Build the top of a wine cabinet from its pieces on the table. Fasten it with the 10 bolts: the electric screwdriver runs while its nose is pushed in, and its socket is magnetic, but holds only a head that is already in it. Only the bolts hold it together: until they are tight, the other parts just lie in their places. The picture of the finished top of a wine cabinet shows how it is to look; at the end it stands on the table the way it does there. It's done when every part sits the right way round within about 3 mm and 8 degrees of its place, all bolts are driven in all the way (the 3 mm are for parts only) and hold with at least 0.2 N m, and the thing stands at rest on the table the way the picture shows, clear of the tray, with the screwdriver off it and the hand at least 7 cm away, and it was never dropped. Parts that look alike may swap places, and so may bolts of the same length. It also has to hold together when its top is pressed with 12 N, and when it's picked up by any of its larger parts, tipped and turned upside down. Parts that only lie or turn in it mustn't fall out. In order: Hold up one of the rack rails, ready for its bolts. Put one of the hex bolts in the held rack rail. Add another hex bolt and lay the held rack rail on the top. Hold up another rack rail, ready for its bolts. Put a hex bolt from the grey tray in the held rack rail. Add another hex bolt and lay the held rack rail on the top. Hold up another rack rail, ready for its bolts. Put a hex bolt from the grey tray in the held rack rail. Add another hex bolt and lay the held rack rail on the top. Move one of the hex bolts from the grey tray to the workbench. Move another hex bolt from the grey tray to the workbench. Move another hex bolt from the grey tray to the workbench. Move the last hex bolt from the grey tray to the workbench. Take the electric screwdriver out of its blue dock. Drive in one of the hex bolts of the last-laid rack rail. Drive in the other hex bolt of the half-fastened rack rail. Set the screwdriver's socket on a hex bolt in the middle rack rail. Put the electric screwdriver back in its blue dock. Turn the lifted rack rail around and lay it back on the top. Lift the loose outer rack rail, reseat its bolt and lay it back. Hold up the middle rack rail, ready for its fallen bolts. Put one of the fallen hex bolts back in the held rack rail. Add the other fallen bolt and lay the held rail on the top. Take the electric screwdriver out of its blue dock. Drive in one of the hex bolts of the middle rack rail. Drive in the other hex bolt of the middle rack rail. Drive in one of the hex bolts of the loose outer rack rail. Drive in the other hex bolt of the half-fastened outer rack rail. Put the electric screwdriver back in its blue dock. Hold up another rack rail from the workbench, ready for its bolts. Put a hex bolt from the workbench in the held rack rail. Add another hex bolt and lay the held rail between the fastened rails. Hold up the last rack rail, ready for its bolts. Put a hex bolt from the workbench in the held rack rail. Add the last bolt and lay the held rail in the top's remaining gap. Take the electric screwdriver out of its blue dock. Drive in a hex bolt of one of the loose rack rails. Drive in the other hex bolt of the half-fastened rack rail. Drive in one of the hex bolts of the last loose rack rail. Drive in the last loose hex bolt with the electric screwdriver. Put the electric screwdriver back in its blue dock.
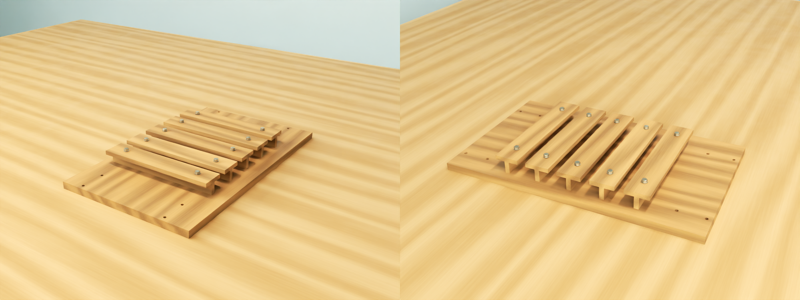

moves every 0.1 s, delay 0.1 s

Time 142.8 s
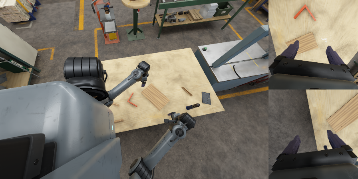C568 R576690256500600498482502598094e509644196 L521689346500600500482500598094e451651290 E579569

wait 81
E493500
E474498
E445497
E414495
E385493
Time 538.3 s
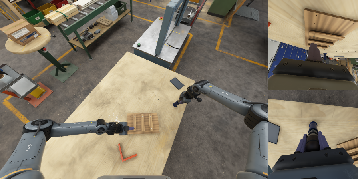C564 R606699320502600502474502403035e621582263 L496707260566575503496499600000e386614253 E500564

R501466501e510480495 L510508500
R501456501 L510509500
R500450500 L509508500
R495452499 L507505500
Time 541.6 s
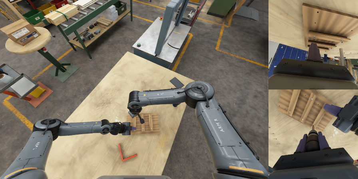C564 R500687288503600501425502433035e565585289 L501712260566575503496499600000e391618254 E500564

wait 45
R500500500 L500501500
R497502500 L501503500
R495504500 L502504500
R494506501e490502500 L502506500
R494507501 L502507501
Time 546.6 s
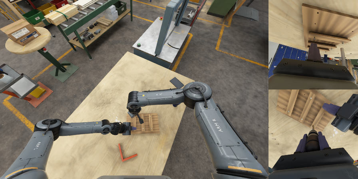C564 R498690288503600501425503433035e563586289 L502714260566575503496499600000e392619254 E500564

R496505501501501500500 L501506501
R499503500 L500505500
R500501500500500500500 L500504500
L500504500
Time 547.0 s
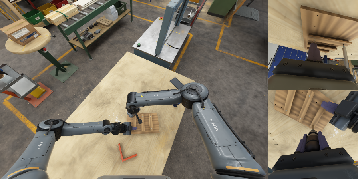C564 R497692288503600501425503434035e562588288 L502716260566575503496499600000e393620253 E500564

L499504501
L498504500
L498504499
L497505499
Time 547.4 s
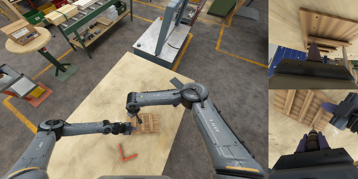C564 R497691289503600501425503434035e562588288 L502717261566575504496499600000e393620253 E500564

L497506499
hold
hold
hold
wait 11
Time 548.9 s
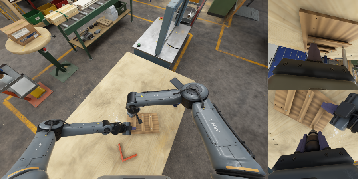C564 R497692288503600501425503434035e562588288 L501717261566575503496499600000e393620253 E500564

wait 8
R500501500
R500504500
R500505500
R501505500
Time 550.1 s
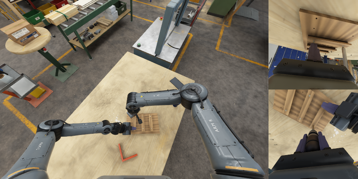C564 R497693289503600501425503434035e561588288 L501717261566575503496499600000e393620253 E500564

R501505499
hold
hold
R500503500
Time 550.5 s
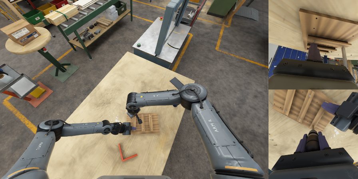C564 R498693288503600501425503434035e561589288 L501717261567575503496499600000e393620253 E500564

R500503500
hold
R500503500
R500503500
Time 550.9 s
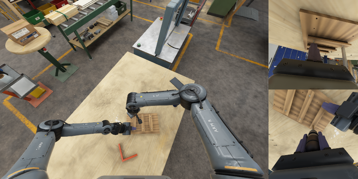C564 R498694289503600501425503434035e561589288 L501717261566575503496499600000e393620253 E500564

hold
hold
hold
hold
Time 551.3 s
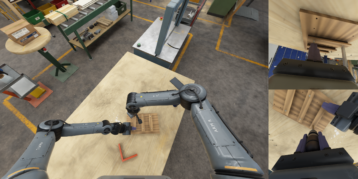C564 R497694288504600501425503434035e561589288 L501717261566575503496499600000e393620253 E500564

R500503500
R501504500
R501504499
R501504499
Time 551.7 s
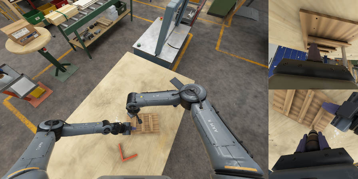C564 R498694288503600501425503434035e561589288 L501717261566575503496499600000e393620253 E500564

R501505499
hold
R500505500
L499506499500500501500
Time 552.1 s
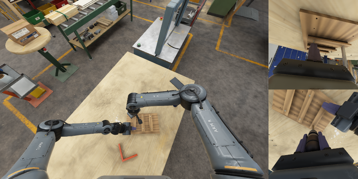C564 R498695288503600501425503434035e561590288 L501717261566575503496499600000e393620253 E500564

hold
R501505499
hold
hold
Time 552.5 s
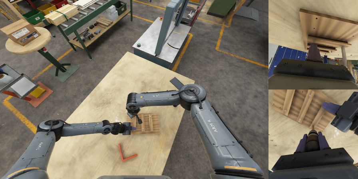C564 R498695288503600500425503434035e561590288 L501717261567574503496499600000e393620253 E500564

hold
hold
hold
hold
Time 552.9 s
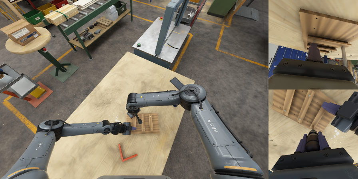C564 R498695288503600501425503434035e561590288 L501717261567574503496499600000e393620253 E500564

R501505499
hold
R500505499
hold
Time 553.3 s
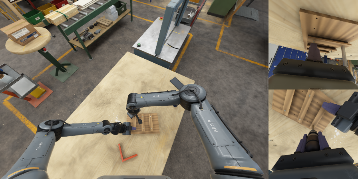C564 R498695288503600501425503434035e561590288 L501717261567574503496499600000e393620253 E500564

R500505499
R501505499
hold
hold
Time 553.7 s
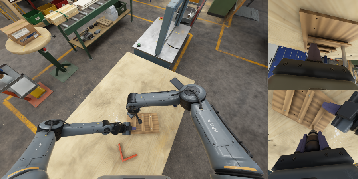C564 R498695288503600501425503434035e561590288 L501717261567575503496499600000e393620253 E500564

R500505499
R500506499
hold
R501505499
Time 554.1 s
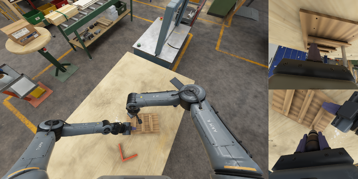C564 R498695288503600500425503434035e561590287 L501717261567575503496499600000e393620253 E500564

hold
hold
hold
R500505499
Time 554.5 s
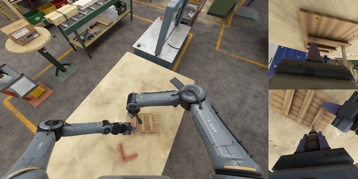C564 R498696288503600501425503433035e561590287 L501717261567574503496499600000e393620253 E500564

hold
R500506499
hold
hold
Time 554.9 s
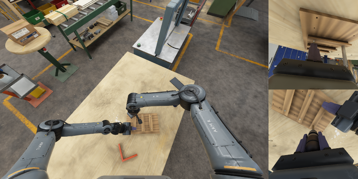C564 R498696289503600501425503434035e561590287 L501717261567574503496499600000e393620253 E500564

hold
hold
Re520567469
hold
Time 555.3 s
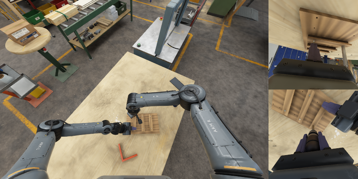C564 R497696289505600501425504434035e562598284 L502717261567574503497499600000e393620253 E500564

hold
hold
hold
hold
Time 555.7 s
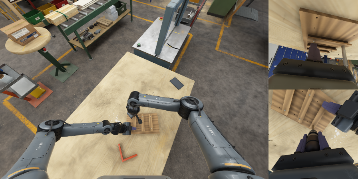C564 R498696289503600501425503434035e566606280 L501717261567574503496499600000e393620253 E500564

hold
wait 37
R500504499
R500502499e500496503
R500499499e500491505
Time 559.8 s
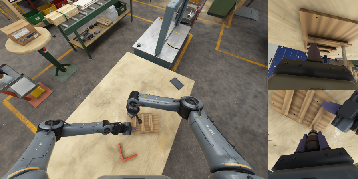C564 R498695289503600501425503434035e566605281 L501717261567574503496499600000e393620253 E500564

R501495498
R501491498e501487506
R503487498e501480510
R510487496e507479509 L498505499
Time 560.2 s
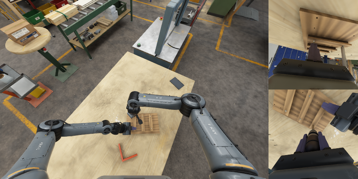C564 R498692288503600501425503434035e566599284 L501717261567574503496499600000e393620253 E500564

R518490490e516481506 L498504499
R522494485e518481505 L499500500
R522498482e516480505 L500496500
R515500479e508483504 L501491505
